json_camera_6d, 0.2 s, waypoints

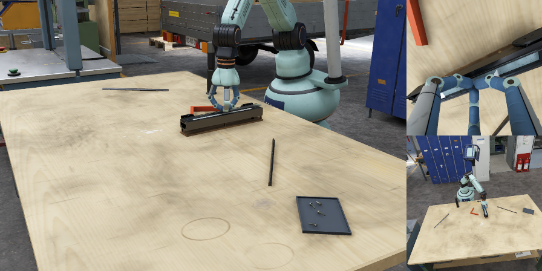R 73 -85 1496, -2 95 31, 90 15 -41, 6, tips 0 -11 133, 8 5 132, -11 6 133. Base. Camera 489, -1 -94 -34
{"arm": {"position": [0.073, -0.085, 1.496], "rotation": [0.439, -0.275, 0.855, 0.898, 0.151, -0.413], "gripper": 0.006, "thumb": [0.000, -0.011, 0.133], "index": [0.008, 0.005, 0.132], "middle": [-0.011, 0.006, 0.133]}, "base": [0.000, 0.000, 0.000]}

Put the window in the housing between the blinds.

{"arm": {"position": [0.073, -0.082, 1.497], "rotation": [0.439, -0.275, 0.855, 0.898, 0.151, -0.413], "gripper": 0.000, "thumb": [0.000, -0.008, 0.131], "index": [0.007, 0.004, 0.132], "middle": [-0.007, 0.002, 0.129]}, "base": [0.000, 0.000, 0.000]}
